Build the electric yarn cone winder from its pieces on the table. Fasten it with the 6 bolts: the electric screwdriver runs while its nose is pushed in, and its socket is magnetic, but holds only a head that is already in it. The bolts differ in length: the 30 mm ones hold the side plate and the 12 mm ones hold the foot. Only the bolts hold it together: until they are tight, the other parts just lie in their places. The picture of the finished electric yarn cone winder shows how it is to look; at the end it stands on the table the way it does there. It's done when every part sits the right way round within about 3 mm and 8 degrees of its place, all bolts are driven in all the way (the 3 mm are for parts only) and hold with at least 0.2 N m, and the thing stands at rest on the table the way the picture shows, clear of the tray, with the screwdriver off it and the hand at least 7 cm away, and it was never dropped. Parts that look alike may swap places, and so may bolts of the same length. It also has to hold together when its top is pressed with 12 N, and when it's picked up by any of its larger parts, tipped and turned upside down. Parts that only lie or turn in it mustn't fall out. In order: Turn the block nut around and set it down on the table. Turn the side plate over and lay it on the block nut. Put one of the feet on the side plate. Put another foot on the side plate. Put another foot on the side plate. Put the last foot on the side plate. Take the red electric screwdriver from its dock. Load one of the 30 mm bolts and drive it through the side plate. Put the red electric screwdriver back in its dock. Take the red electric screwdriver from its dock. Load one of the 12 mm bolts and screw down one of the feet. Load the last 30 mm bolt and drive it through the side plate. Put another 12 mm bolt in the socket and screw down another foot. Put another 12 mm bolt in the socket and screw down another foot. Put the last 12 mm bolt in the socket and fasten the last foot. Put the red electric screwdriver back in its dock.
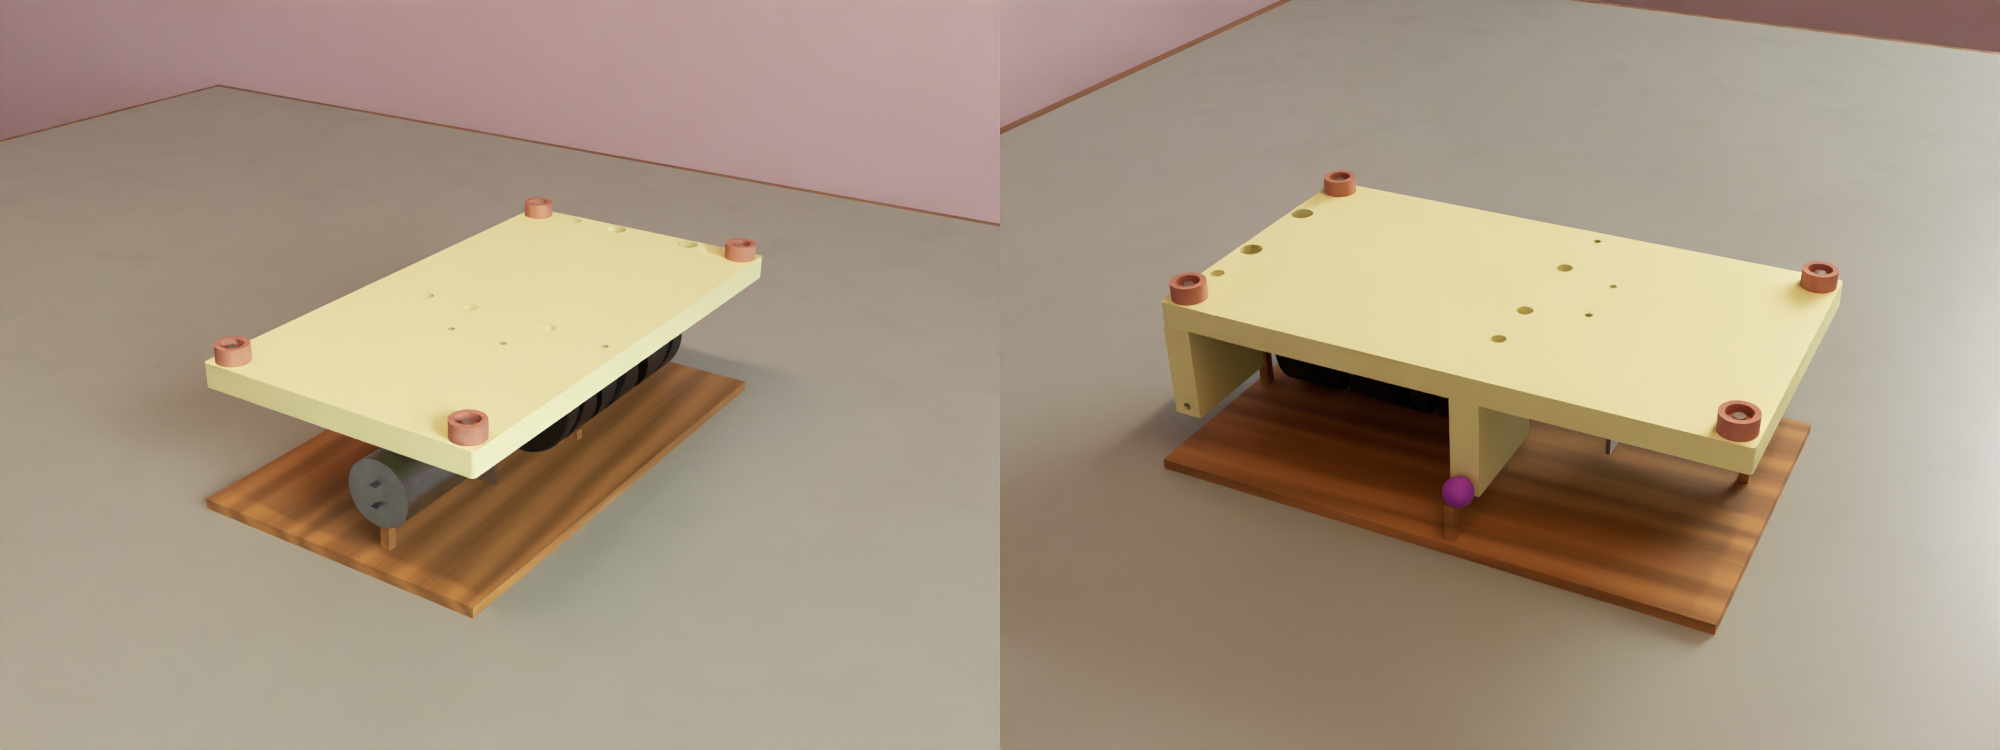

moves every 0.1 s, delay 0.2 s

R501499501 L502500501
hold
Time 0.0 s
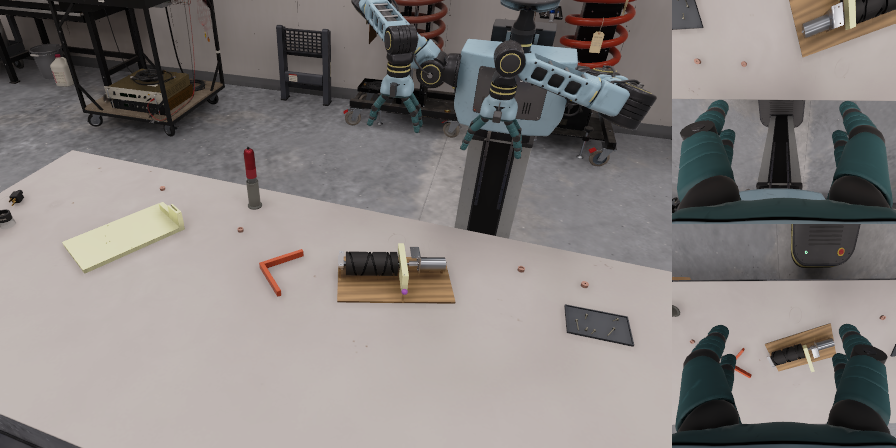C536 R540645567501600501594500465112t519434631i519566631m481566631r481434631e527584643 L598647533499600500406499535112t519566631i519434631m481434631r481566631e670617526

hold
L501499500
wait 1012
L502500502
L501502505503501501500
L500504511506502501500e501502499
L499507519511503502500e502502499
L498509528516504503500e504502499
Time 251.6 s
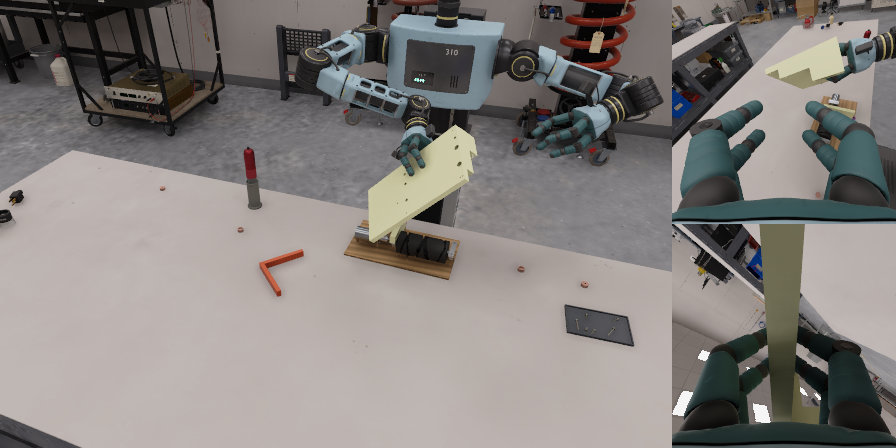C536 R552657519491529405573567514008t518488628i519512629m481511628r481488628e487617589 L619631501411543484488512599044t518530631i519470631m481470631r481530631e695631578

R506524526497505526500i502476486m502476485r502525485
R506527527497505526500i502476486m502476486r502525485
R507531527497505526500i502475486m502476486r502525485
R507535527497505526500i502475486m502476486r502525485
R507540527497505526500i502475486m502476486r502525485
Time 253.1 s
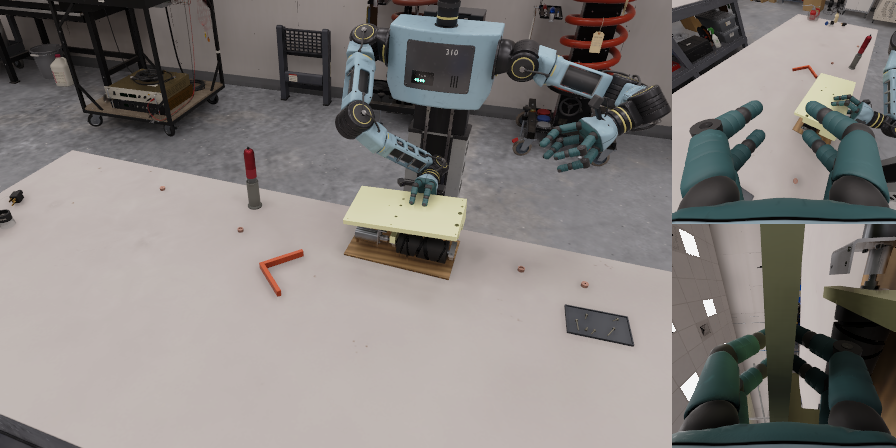C536 R557700541463501407503600500008t518489628i519513629m481511628r481487628e514658593 L623635500413547485483500599044t518530631i519470631m481470631r481530631e695631578

R499506502i502474485m502476486r502525485
Ri502474485m502476486r502525485
Ri502474485m502476486r502525485
Ri502474485m502476486r502525485
Ri502474485m502476486r501525485
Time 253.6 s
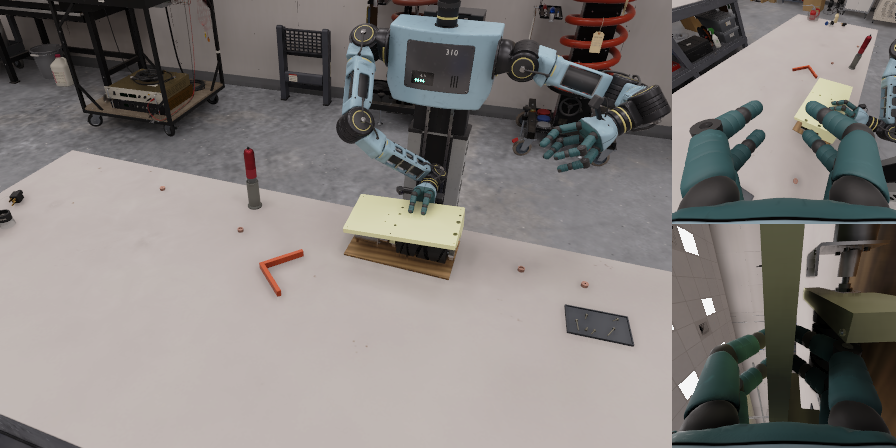C536 R557705542464501407503600500008t518489628i519513629m481511628r481487628e514661596 L623635500413547485483500599044t518530631i519470631m481470631r481530631e695631578

Ri502474485m501476486r501525485
Ri502474485m501476486r501525485
Ri501474485m501476486r501525485
Ri501474485m501476486r501525485
Ri501474485m501476486r501525485
Ri501474485m501476486r501525485
Ri501474485m501476486r501525485
Ri501474485m501476486r501525485
Ri501474485m501476486r501525485
Ri501474485m501476486r501525485
Ri501474485m501476486r501525485
Rt500511495i501474485m501476486r501525485
Ri501474485m501476486r501525485
Ri501474485m501476486r501525485
Ri501474485m501477486r501525485
Ri501474485m501477486r501525485
Ri501474485m501477486r501525485
Ri501474485m501477486r501525485
Ri501474485m501477487r501525485
Ri501474485m501477487r501525485
Ri501474485m501477487r501525485
Ri501474485m501477487r501525485
Ri501474485m501477487r501525485
Ri501474485m501477487r501525485
Ri501474484m501477486r501525485
Ri501474484m501477486r501526485
Ri501474484m501477486r501526485
Ri501474485m501477487r501526485
Ri501474485m501477487r501525485
Ri501474485m501477487r501526485
Ri501474485m501477487r501526485
Ri501474485m501477487r501526485
Ri501474485m501477487r501526485
Ri501474485m501477487r501526485
Ri501474485m501477487r501526485
Ri501474485m501477487r501526485
Ri501474484m501477487r501526485
Ri501474484m501477487r501526485
Ri501474484m501477487r501526485
Ri501474484m501477487r501526485
Ri501474484m501477487r501526485
Ri501474484m501477487r501526485
Ri501474484m501477487r501526485
Ri501474484m501477487r501526485
Ri501474484m501477487r501526485
Ri501474484m501477487r501526485
Ri501473484m501477487r501526485
Ri501473484m501477487r501526485
Ri501473484m501477487r501526485
Ri501474484m501477487r501526485
Ri501473484m501477487r501526485
Ri501473484m501477487r501526485
Ri501473484m501477487r501526485
Ri501473484m501477487r501526485
Ri501473484m501477487r501526484
Ri501473484m501477487r501526484
Ri501473484m501477487r501526484
Ri501473484m501477487r501526484
Ri501473484m501477487r501526484
Ri501473484m501477487r501526484
Ri501473484m501477487r501526484
Ri501473484m501477487r501526484
Ri501473484m501477487r501526484
Ri501473484m501477487r501526484
Ri501473484m501477487r501526484
Ri501473484m501477487r501526484
Ri501473484m501477487r501526484
Ri501473484m501477487r501526484
Ri501473484m501477487r501526484
Ri501473484m501477487r501526484
Ri501473483m501477487r501526484
Ri501473483m501477487r501526484
Ri501473483m501477487r501526484
Ri501473483m501477487r501526484
Ri501473484m501477487r501526484
Ri501473483m501477487r501526484
Ri501473483m501477487r501526484
Ri501473483m501477487r501526484
R499503501497501505500i501473483m501477487r501526484e505507506
R498508500495502509500i501473483m501477487r501526484e510514511
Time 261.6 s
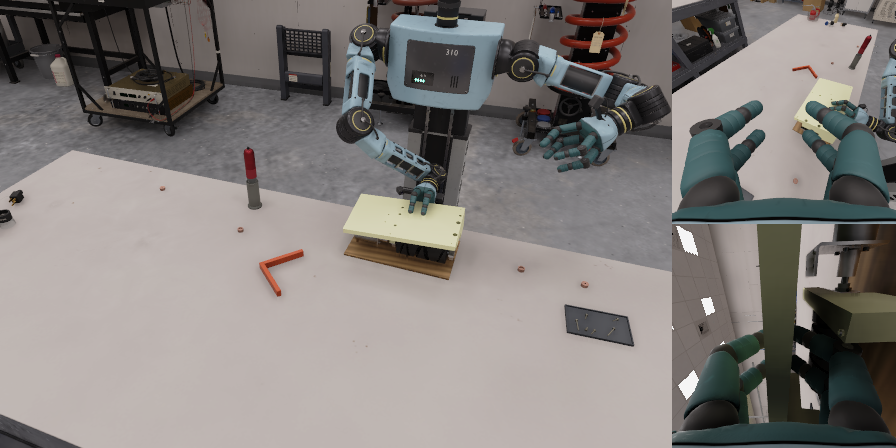C536 R557706542464501407503600500008t518489628i519512628m481511628r481487628e514661596 L623635500413547485483500599044t518530631i519470631m481470631r481530631e695631578

R498512500495502509500i501473483m501477487r501526484
R498511500497502507500i501473483m501477487r501526484e510514512
R499507501i501473483m501477487r501526484
R499503501i501473483m501477487r501526484
Ri501473483m501477487r501526484
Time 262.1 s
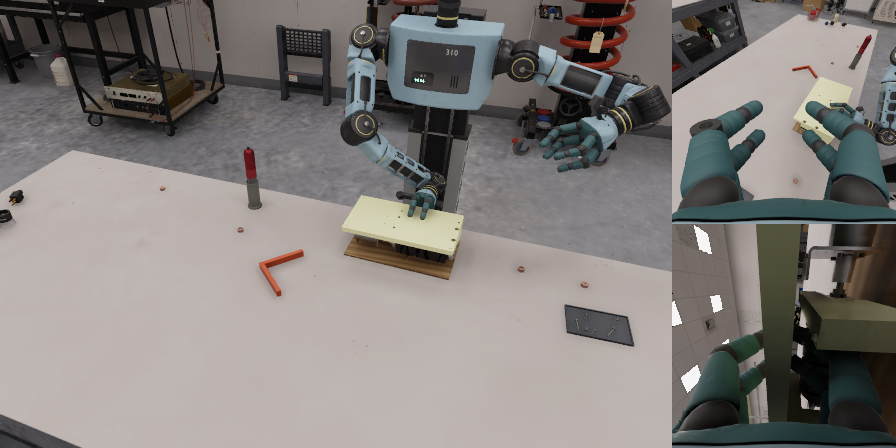C536 R557710541462494408494600495008t518489628i519512628m481511628r481487628e517666600 L623635500413547485483500599044t518530631i519470631m481470631r481530631e695631578

Ri501473483m501477487r501526484
Ri501473483m501477487r501526484
Ri501473483m501477487r501526484
Ri501473483m501477487r501526484
Ri501473483m501477487r501526484
Ri501473483m501477487r501526484
Ri501473483m501477487r501526484
Ri501473483m501477487r501526484
Ri501473483m501477487r501526484
Ri501473483m501477487r501526484
Ri501473483m501477487r501526484
Rt500510496i501473484m501477488r501526484
Ri501473484m501477488r501526484
Ri501473484m501477488r501526484
Rt500511495i501473484m501477487r501526484
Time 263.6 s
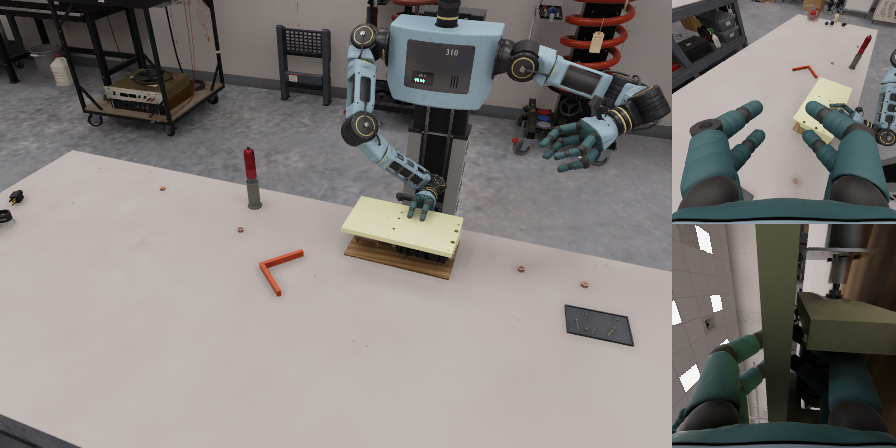C536 R557710541462494408494600496008t518488628i519512628m481511628r481487628e517667601 L623635500413547485483500599044t518530631i519470631m481470631r481530631e695631578

Ri501473484m501477487r501526484
Ri501473483m501477487r501526484
Ri501473483m501477487r501526484
Ri501473483m501477487r501526484
Ri501473484m501477487r501526484
Ri501473484m501477487r501526484
Ri501473484m501477487r501526484
Ri501473483m501477487r501526484
Ri501473483m501477487r501526484
Ri501473484m501477487r501526484
Ri501473484m501477487r501526484
Ri501473484m501477487r501526484
Ri501473483m501477487r501526484
Ri501473484m501477488r501526484
Ri501473484m501477488r501526484
Ri501473484m501477488r501526484
Ri501473484m501477488r501526484
Ri501473484m501477488r501526484
Ri501473484m501477488r501526484
Ri501473484m501477488r501526484
Ri501473484m501477488r501526484
Ri501473484m501477488r501526484
Ri501473484m501477488r501526484
Ri501473484m501477488r501526484
Ri501473484m501477488r501526484
Ri501473484m501477488r501526484
Ri501473484m501477488r501526484
Ri501473484m501477488r501526484
Ri501473484m501477488r501526484
Ri501473484m501477488r501526484
Ri501473484m501477488r501526484
Ri501473484m501477488r501526484
Ri501473484m501477488r501526484
Ri501473484m501477488r501526484
Ri501473484m501478488r501526484
Ri501473484m501478488r501526484
Ri501473484m501477488r501526484
Ri501473484m501477488r501526484
Ri501473484m501477488r501526484
Ri501473484m501478488r501526484
Ri501473484m501478488r501526484
Ri501473484m501478488r501526484
Ri501473484m501478488r501526484
Rm501478488r501526484
Rm501478488r501526484
Rm501478488r501526484
Rm501478488r501526484
Rm501478488r501526484
Rm501478488r501526484
Rm501478488r501526484
Rm501478488r501526484
Rm501478488r501526484
Rm501478488r501526484
Rm501478488r501526484
Rm501478488r501526484
Rm501478488r501526484
Rm501478488r501526484
Rm501478488r501526484
Rm501478488r501526484
Rm501478488r501526484
Rm501478488
Rm501478488
Rm501478488
Rm501478488
Rm501478488
Rm501478488
Rm501478488
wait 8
R500498501499500501500
R500499501498499501500
R500501501497499500500e501505506
hold
R499501502e499507508
R500501502
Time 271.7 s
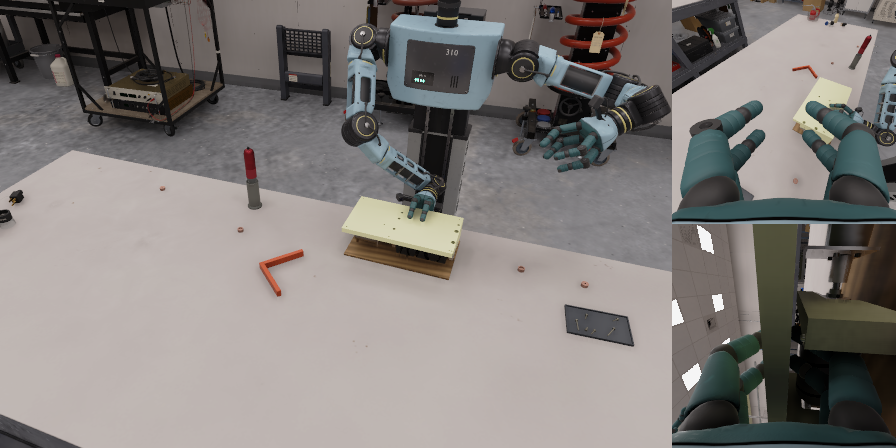C536 R557711541462492408494600494008t518488629i519512628m481511628r481487628e518668602 L623635500413547485483500599044t518530631i519470631m481470631r481530631e695631578

Re499506507
R500501501
Re499505507
R499500501
R500500501e499505507
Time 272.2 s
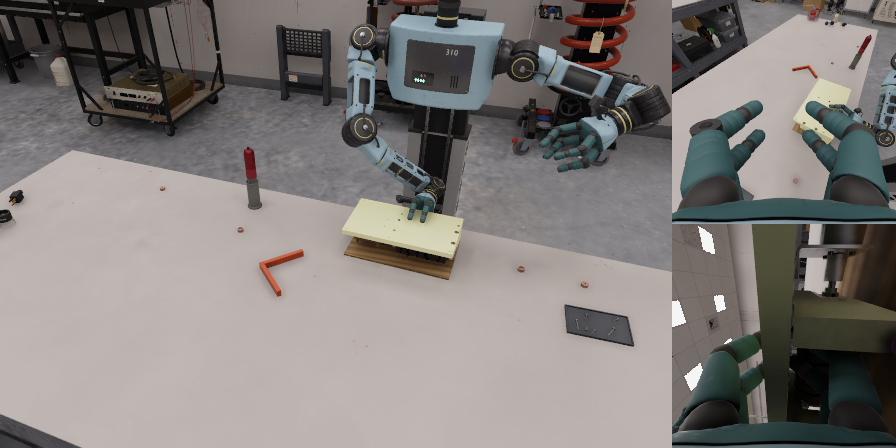C536 R557712541462492408494600493008t518488629i519512628m481511628r481488628e517670605 L623635500413547485483500599044t518530631i519470631m481470631r481530631e695631578

hold
hold
hold
hold
hold
